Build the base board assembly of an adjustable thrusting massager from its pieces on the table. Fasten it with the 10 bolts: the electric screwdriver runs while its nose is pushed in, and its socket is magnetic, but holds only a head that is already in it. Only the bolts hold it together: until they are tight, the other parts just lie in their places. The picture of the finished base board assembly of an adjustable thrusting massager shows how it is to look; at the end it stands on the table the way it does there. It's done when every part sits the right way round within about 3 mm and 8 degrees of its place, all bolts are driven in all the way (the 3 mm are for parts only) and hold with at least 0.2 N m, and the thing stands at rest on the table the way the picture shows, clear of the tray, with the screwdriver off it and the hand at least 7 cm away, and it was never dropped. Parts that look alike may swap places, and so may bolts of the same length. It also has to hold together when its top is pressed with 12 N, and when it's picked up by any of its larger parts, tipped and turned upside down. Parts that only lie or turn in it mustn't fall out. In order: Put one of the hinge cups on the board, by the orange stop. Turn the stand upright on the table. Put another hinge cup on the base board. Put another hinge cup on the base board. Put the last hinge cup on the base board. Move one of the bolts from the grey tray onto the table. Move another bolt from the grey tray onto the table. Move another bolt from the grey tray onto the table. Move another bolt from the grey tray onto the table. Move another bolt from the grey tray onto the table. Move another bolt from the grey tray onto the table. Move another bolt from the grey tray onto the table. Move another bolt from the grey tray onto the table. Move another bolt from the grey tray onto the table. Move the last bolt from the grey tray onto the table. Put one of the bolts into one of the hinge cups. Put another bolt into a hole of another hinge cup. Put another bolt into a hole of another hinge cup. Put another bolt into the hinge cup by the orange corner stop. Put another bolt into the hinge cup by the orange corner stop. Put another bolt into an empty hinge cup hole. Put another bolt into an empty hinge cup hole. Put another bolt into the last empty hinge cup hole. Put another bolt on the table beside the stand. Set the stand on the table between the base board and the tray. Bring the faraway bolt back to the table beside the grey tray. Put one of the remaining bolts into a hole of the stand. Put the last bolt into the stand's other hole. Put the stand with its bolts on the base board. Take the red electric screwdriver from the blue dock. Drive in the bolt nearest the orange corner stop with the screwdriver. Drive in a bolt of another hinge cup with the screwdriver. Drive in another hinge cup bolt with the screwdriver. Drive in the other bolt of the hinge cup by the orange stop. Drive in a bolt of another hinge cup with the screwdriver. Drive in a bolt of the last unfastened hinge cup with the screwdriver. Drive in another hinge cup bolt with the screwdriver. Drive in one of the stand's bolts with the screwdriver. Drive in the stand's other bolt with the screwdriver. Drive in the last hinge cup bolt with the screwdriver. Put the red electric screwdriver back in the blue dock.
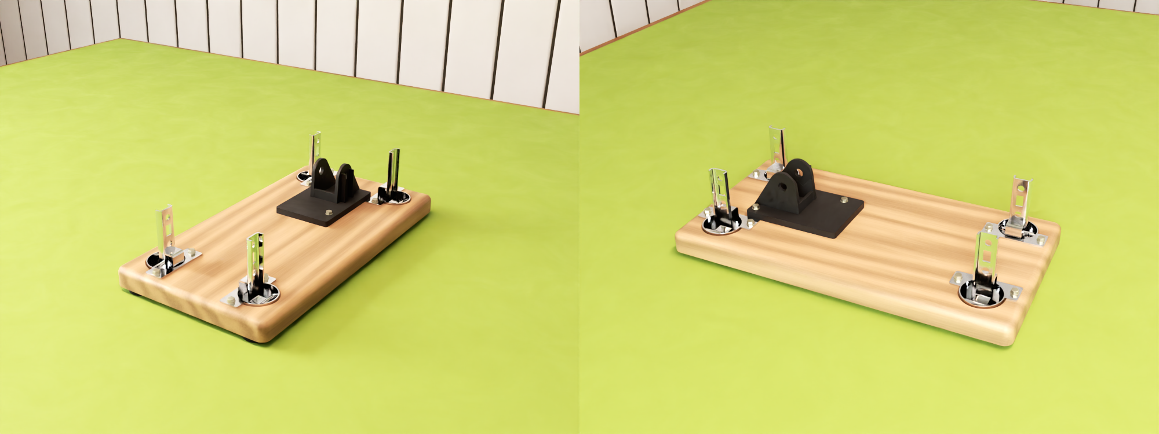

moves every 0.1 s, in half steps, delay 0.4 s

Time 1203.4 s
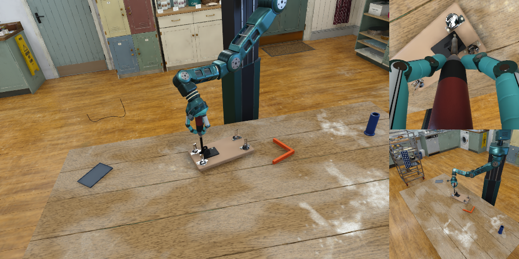C534 R494666499501600498430503571023t500479652i516509651m482510652e535609551

R500514500
R501508502
R501504504
R501502502
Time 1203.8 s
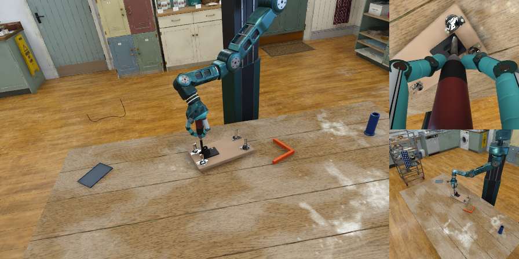C534 R494671498501600498430503571023t500479652i516509651m482510652e535607550

R501502502
R502504499
hold
hold
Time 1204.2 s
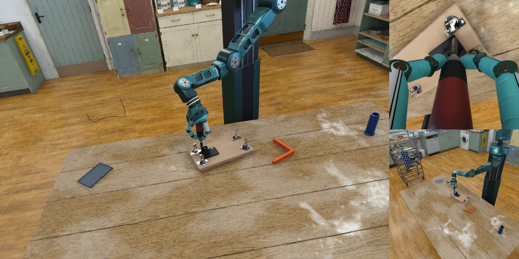C534 R494673498501600498430503571023t500479652i516509651m482510652e534607550

R502502499
R503502497
hold
hold
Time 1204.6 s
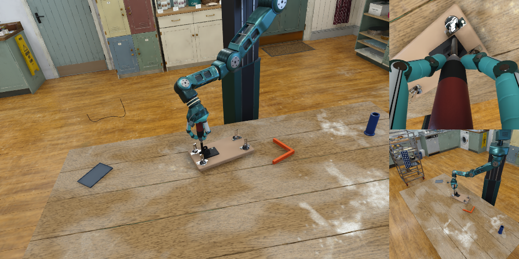C534 R494674498501600497430503571023t500479652i516509651m482510652e534607550

hold
hold
hold
hold
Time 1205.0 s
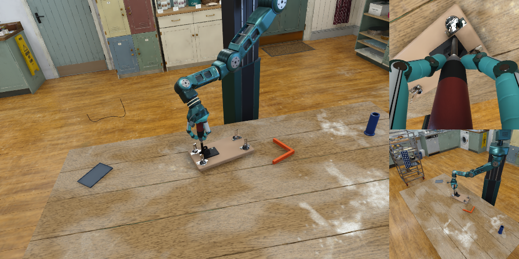C534 R495674498501600498430502571023t500479652i516509651m482510652e535607550

hold
hold
R500506500
R500508500
R502508499
R502510499
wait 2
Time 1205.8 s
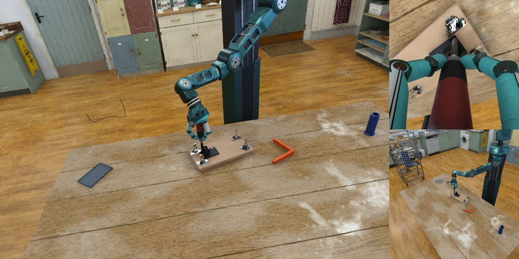C534 R495674498501600498430502571023t500479652i516509651m482510652e535607550

R502510499
hold
R502510499
hold
R502512499
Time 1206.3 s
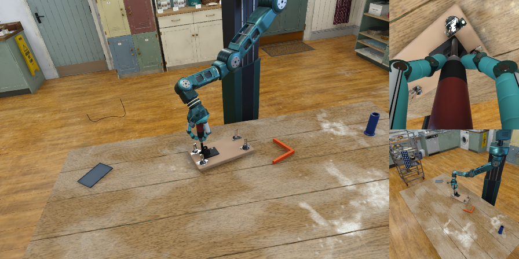C534 R495675498501600498430502571023t500479652i516509651m482510652e535607550

hold
hold
hold
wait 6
R502514499
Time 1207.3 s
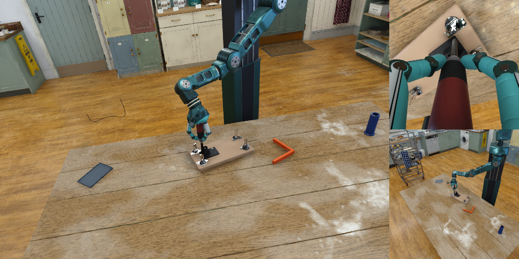C534 R495675498501600498430502571023t500480652i516509651m482510652e534606550

hold
R502512501
hold
hold
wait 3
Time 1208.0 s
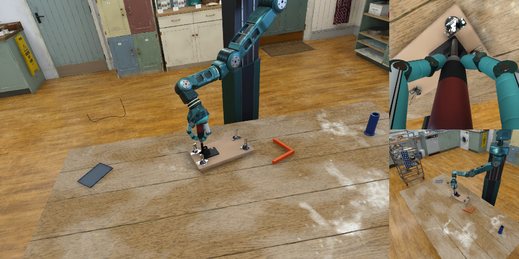C534 R495675498501600498430502571023t500480652i516509651m482510652e534606550

hold
hold
R502514499
hold
R502512499
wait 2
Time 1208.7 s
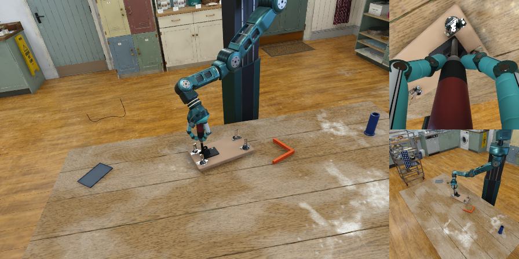C534 R495675498501600498430502571023t500480652i516509651m482510652e534606550

hold
hold
hold
hold
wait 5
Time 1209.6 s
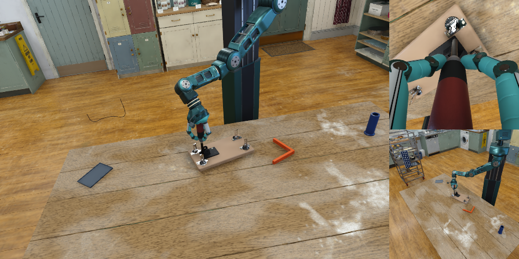C534 R495675498501600498430502571023t500480652i516509651m482510652e534606549

R501514498499500498500
hold
R501512498
R501512498
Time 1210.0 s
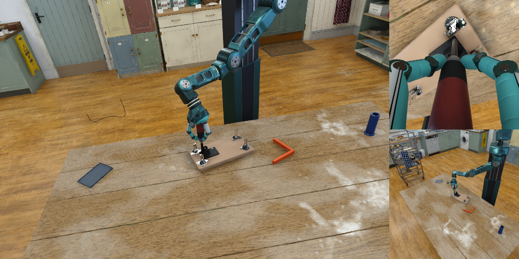C534 R495675498501600498430502571023t500480652i516509651m482510652e534606549

R501512496
hold
hold
R502512499
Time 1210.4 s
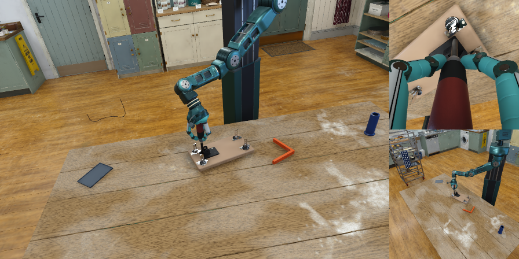C534 R495675498501600498430502571023t500480652i516509651m482510652e534605549

R502512501
hold
R502512501
hold
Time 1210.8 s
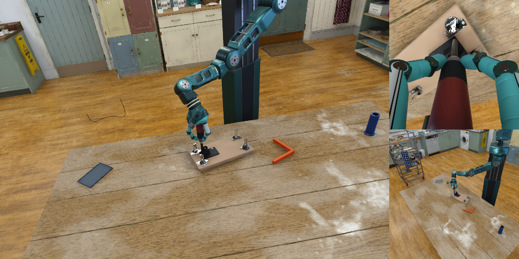C534 R494675498501600499430502571023t500480652i516509651m482510652e533604549

R502512501
hold
R502514501
hold
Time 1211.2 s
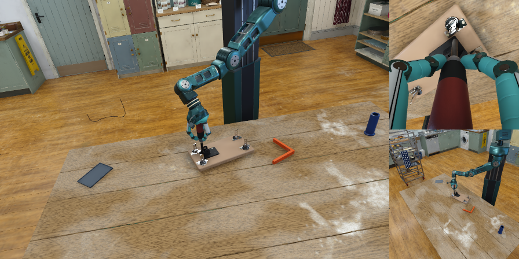C534 R494675498501600498430502571023t500480652i516509651m482510652e534605549

R502512501
hold
hold
hold
hold
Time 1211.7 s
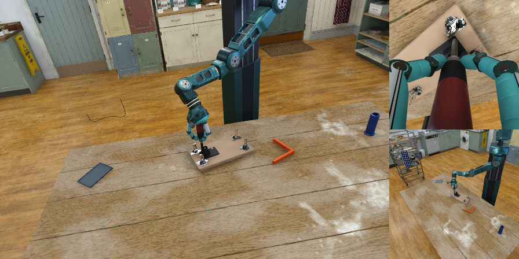C534 R495675498501600498430502571023t500480652i516509651m482510652e534606549

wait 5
R502510499
R501500502
R501486502
R502468499
R501452498
R502452501
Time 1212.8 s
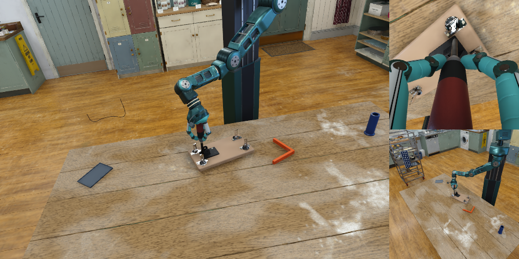C534 R495675498501600498430502571023t500479652i516509651m482510652e534606549

R503466503
R501490504
R499506504
hold
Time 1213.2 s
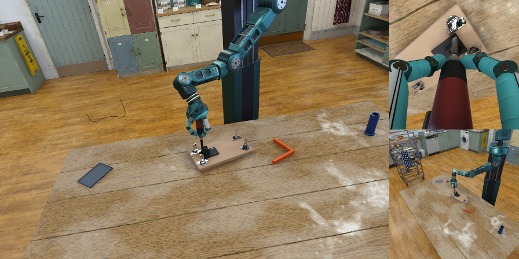C534 R495668498502600498430503571023t500479652i516509651m482510652e535608550

hold
hold
hold
hold
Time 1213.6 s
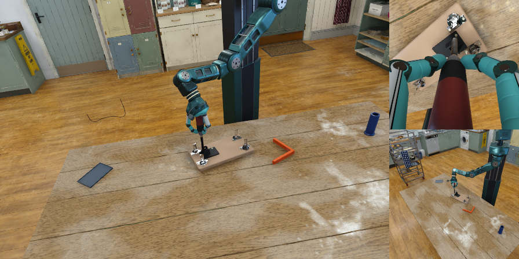C534 R495666499502600498430503571023t500479652i516509651m482510652e536609551

hold
hold
hold
hold
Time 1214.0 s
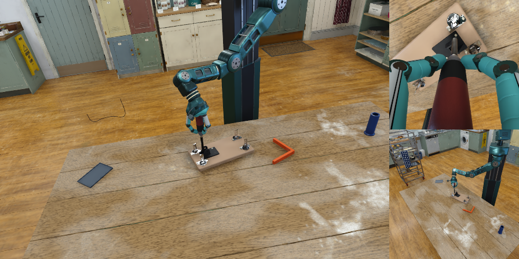C534 R495666499502600498430503571023t500479652i516509651m482510652e535609551

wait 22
R500504500
R499514498
R498522499
R497524497
R498522499
R500514500
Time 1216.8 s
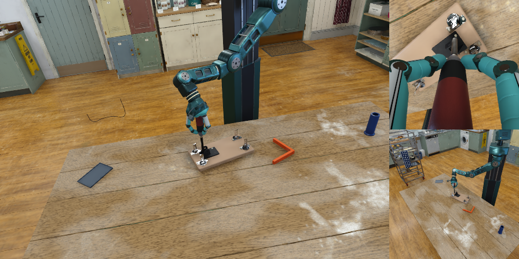C534 R495667499502600498430503571023t500479652i516509651m482510652e535608551

R501508502
R501504502
R501502502
R501502502
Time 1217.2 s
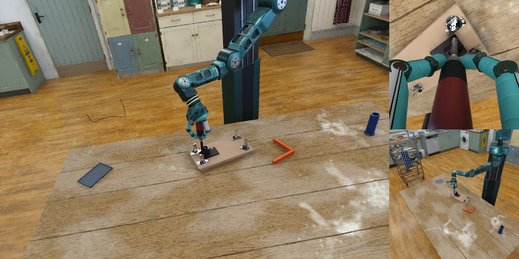C534 R494673498502600498430503571023t500479652i516509651m482510652e534607550

R502502501
hold
R504500499
hold
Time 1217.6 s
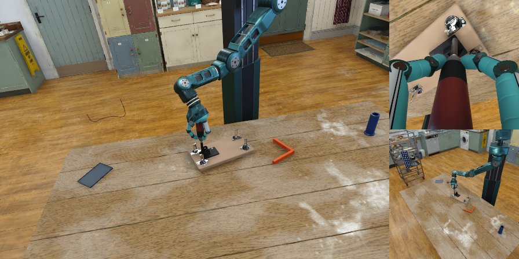C534 R494674498502600498430503571023t500479652i516509651m482510652e534607550

R504502499
hold
R502502499
hold
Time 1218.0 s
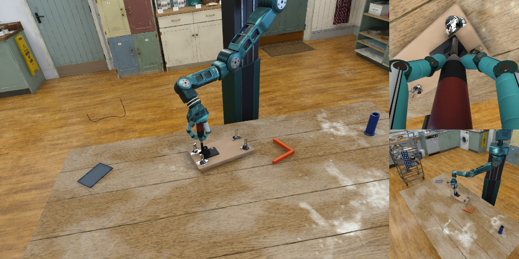C534 R495674498501600498430503571023t500479652i516509651m482510652e535607550

hold
hold
hold
hold
hold
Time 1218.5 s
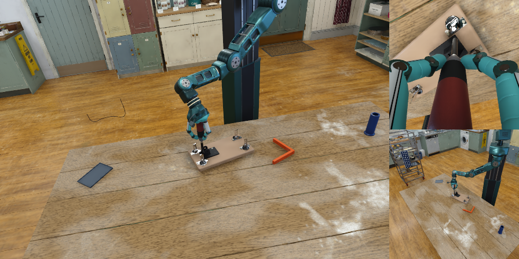C534 R495674498501600498430502571023t500479652i516509651m482510652e535607550

R502506499
R502508499
R502508499
R502510499
hold
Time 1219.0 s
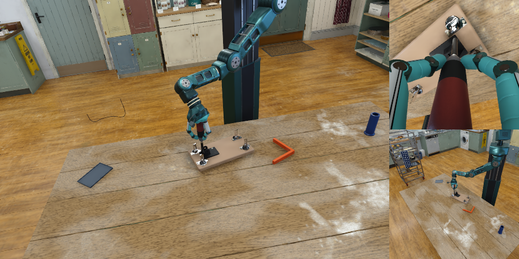C534 R495674498501600498430502571023t500479652i516509651m482510652e535607550

R502510501
hold
R502510499
R502512499
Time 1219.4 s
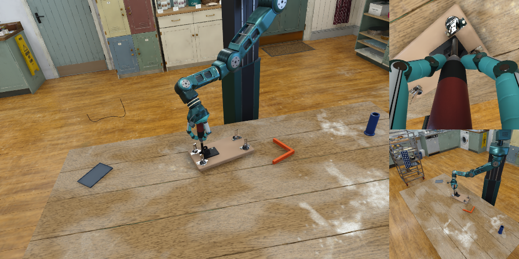C534 R495675498501600498430502571023t500479652i516509651m482510652e535607550

hold
hold
R502512501
hold
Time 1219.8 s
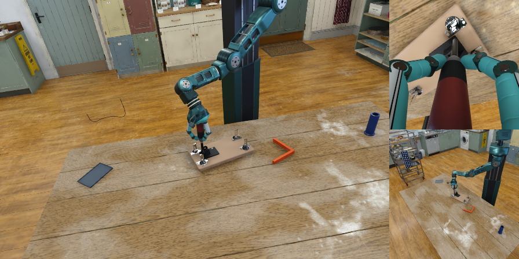C534 R495675498501600498430502571023t500479652i516509651m482510652e534606550

hold
hold
R502514499
hold
hold
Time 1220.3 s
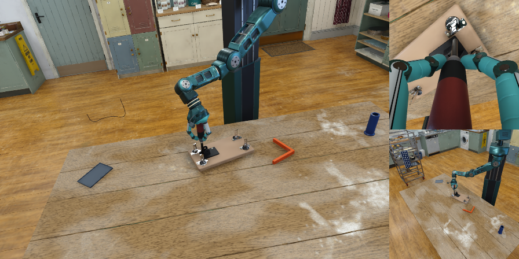C534 R495675498501600498430502571023t500479652i516509651m482510652e534606550

R502512501
hold
hold
R502514501
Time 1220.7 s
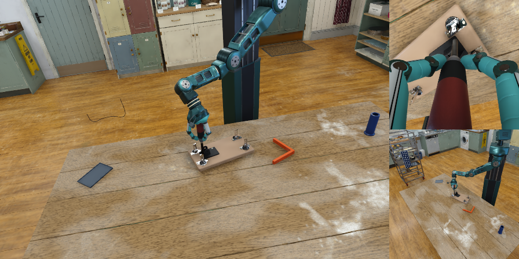C534 R495675498501600498430503571023t500479652i516509651m482510652e534606549

hold
hold
hold
R502512501
hold
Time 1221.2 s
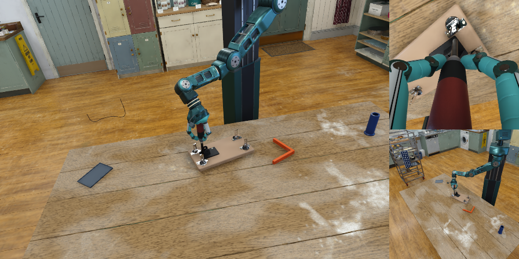C534 R495675498501600498430502571023t500479652i516509651m482510652e534606550

hold
R502514501
hold
Ri475486484
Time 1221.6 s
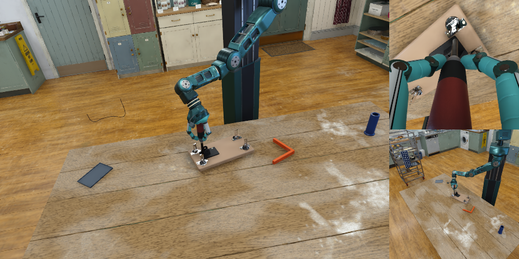C534 R495675498501600498430503571023t500479652i516509651m482510652e534606550

hold
hold
hold
R502512501
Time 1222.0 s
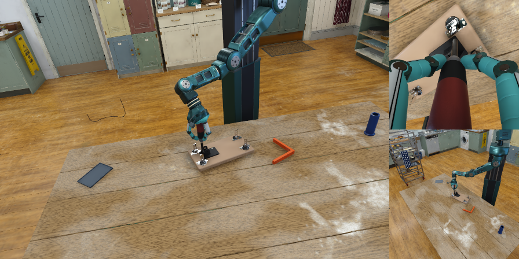C534 R495675498501600498430503571023t500479652i516509651m482510652e534606550

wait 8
R504514499
hold
R506514498
hold
hold
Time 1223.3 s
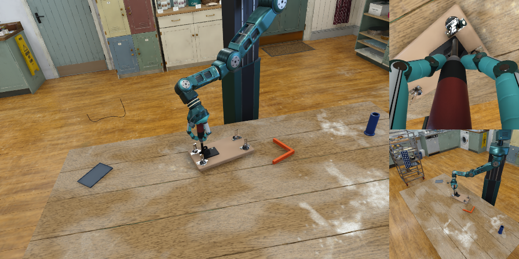C534 R495675498501600498430503571023t500479652i516509651m482510652e534606550

R506512500
hold
R504514501
hold
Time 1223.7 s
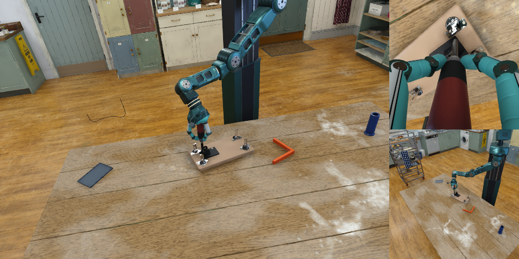C534 R495675498501600498430502571023t500480652i516509651m482510652e535606549

R502514501
R501512502
hold
R501514502
